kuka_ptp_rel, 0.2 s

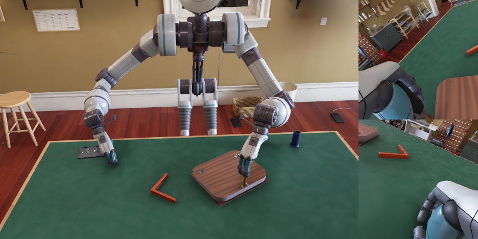R joints 6 52 11 105 71 -57 -10, 541 -488 760, -8 22 -97, 97 24 -3, 2, tips 24 42 133, 27 74 135, 9 54 93. L joints 63 29 -31 95 44 -76 4, 811 145 908, 0 -2 -100, -88 48 -2, 22, tips 21 -36 153, 33 -79 154, 9 -79 154. Torso joints 476. Base. Camera 1793 -144 1795, -85 0 -53, 2 100 -3

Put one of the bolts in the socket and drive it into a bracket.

R: PTP_REL {A1 0.31, A2 -0.08, A3 -0.33, A4 -0.23, A5 -0.12, A6 0.06, A7 -0.04}
R: GRIP(0.0)
R: SET_thumb({thumb_x -0.1, thumb_y 3.6, thumb_z 0.0})
R: SET_index({index_x 1.3, index_y -3.9, index_z 0.1})
L: PTP_REL {A1 -0.02, A2 0.06, A3 0.05, A4 -0.01, A5 0.07, A6 0.02, A7 -0.06}
L: GRIP(7.9)
